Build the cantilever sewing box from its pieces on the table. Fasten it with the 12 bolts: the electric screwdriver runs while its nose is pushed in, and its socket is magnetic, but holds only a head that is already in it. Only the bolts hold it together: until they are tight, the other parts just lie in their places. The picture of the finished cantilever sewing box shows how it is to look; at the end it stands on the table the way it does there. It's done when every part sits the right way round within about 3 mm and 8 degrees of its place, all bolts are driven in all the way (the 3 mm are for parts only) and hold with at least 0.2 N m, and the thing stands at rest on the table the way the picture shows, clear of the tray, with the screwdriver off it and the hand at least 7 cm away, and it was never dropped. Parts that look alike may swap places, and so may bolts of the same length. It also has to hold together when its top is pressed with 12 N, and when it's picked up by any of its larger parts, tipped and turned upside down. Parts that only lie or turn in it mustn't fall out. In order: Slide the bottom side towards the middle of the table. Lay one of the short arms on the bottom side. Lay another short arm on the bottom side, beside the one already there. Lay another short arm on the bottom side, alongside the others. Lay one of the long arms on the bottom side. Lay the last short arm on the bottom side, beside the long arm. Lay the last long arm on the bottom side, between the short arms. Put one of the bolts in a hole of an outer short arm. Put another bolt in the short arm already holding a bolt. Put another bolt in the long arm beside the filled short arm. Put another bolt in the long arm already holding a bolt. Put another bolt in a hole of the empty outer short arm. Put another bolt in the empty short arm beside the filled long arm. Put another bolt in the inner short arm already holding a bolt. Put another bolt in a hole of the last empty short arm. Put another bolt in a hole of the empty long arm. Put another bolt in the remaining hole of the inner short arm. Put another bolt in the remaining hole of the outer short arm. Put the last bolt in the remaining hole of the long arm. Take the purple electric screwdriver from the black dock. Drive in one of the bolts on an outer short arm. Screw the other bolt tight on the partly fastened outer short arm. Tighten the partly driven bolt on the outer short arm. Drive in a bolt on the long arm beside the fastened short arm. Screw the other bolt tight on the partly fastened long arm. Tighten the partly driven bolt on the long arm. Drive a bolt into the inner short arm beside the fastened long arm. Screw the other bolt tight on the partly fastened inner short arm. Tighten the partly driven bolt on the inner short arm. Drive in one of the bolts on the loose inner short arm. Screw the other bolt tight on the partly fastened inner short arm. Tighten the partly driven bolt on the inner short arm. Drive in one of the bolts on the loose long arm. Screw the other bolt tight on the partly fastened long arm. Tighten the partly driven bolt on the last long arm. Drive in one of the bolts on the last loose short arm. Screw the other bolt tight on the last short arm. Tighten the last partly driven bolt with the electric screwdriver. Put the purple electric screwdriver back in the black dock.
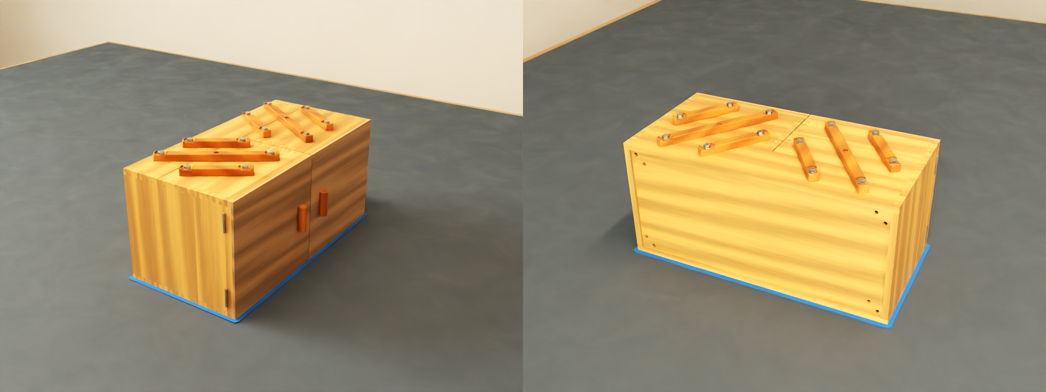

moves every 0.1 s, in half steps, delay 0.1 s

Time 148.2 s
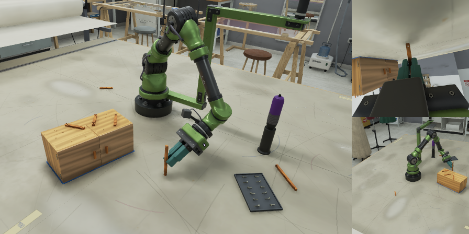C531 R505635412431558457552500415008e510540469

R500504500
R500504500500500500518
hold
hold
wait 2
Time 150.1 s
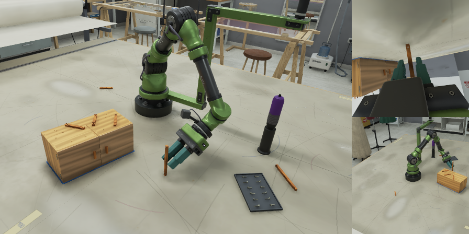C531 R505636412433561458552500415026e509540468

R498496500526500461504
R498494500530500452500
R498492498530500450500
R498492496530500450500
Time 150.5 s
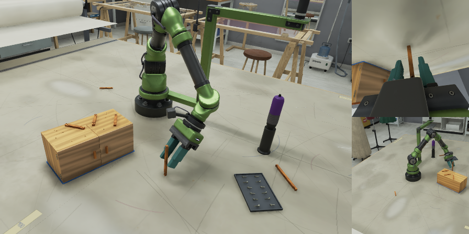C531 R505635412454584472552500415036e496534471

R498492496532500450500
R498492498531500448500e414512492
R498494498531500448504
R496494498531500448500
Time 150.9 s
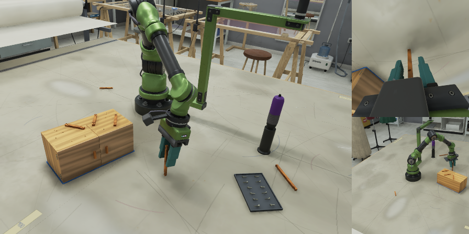C531 R504633411489599493552500415036e479533471

R496492498532500450500
R496494498530500450500
R498496500529500448496
R496498500531500448500
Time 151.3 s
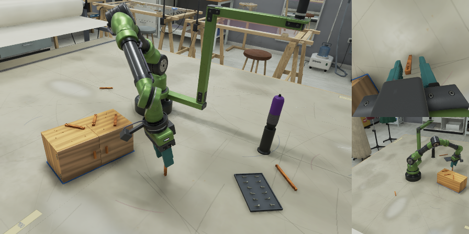C531 R503631411526595515552500415040e463541467

R496498498532500450500
R498498498530500450500
R498498498530500452500
R498498498524498461500
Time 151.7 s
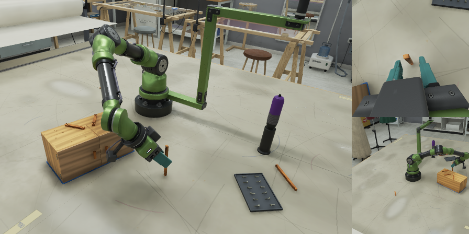C531 R503630410558574535552499414040e451557461

R498500498519500471500
R500500500511500483496
hold
R500500500500500498496
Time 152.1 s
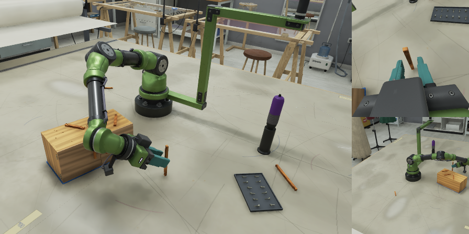C531 R502630410570557543552500415032e448569457

R500500500500500500500
R500500500500500500496
hold
hold
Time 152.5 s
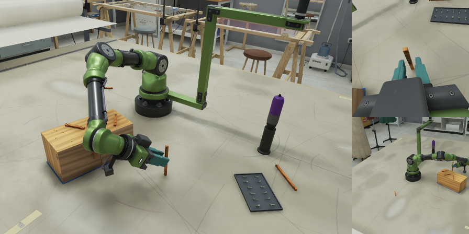C531 R502630410570557543552499415024e448569457

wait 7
R500502500500500500495
R502502502
hold
R500500502500500500496
hold
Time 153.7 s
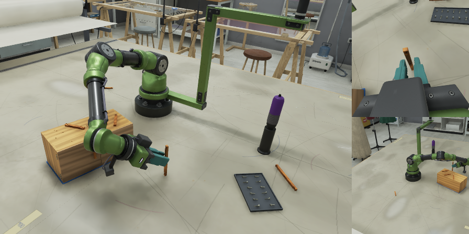C531 R503630410570557543552500415016e448569457

hold
R500500500500500500495
hold
R500500500500500500497
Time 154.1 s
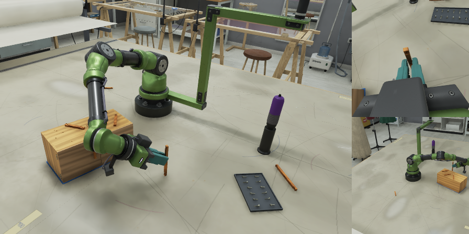C531 R503630410570557543552500415011e448569457

hold
R500500500500500500497
hold
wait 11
R500490500498502502500
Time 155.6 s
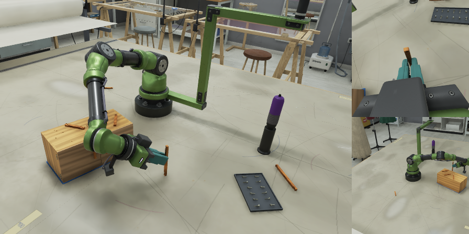C531 R503630410570557543552500415008e448569457

R496474502498508504500
R488466503496522508500
R478468501495540514500
R470476500493552518500
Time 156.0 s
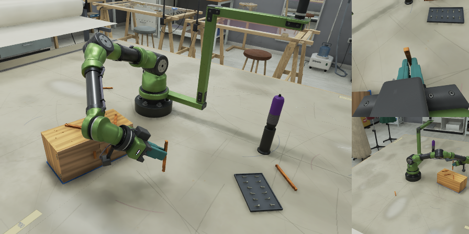C531 R501625411572561533542500409008e446563461

R464486500493556522500
R464492502497558524500
R466494504499558524500
R468492504501558524500
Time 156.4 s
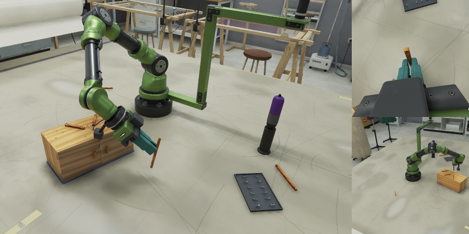C531 R494622411568574501501500400008e443546476

R468492504503558524500
R470492504505558522500
R470492508509558522500
R472492509511558521500
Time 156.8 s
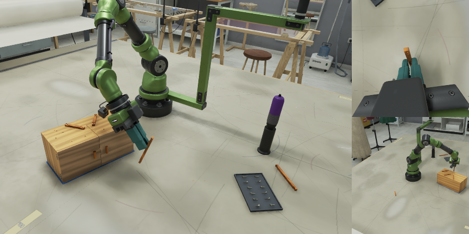C531 R487621412550584478459500409008e451531488

R474492507513558519500
R476492505517558517500
R476490505519558517500
R478490505519560515500
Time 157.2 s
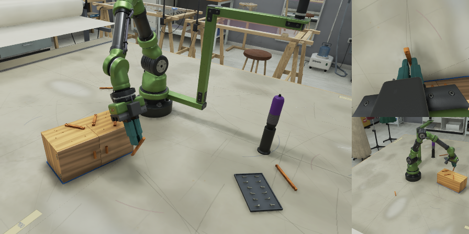C531 R482619414526592471425500434008e466523494

R478490505521560513500
R480492505522558509500
R480494505522558507500
R478494505522560505500
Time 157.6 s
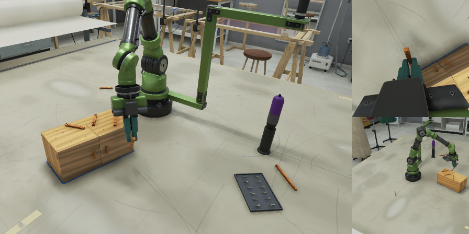C531 R477617415507598479404501472008e475521494

R478494503524560503500
R478492503524558501500
R478492503524558497500
R476490503522558495500
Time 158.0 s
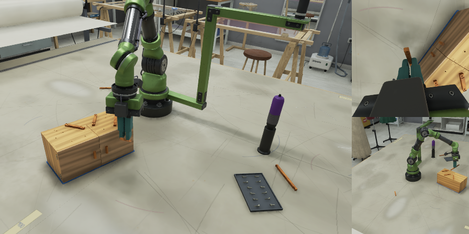C531 R472615415500600495401500515008e477523488

R474492503522556493500
R472492501520556491500
R470490500519556489500
R468490498517554485500
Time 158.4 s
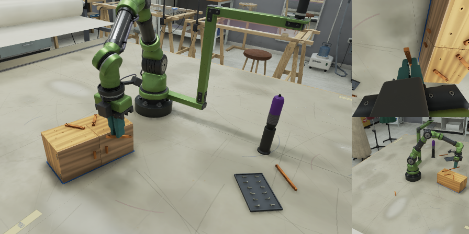C531 R467613416507599510416500555008e474526482

R466490496515554483500
R460490498515554483500
R458490502513552483500
R450490505509550484500
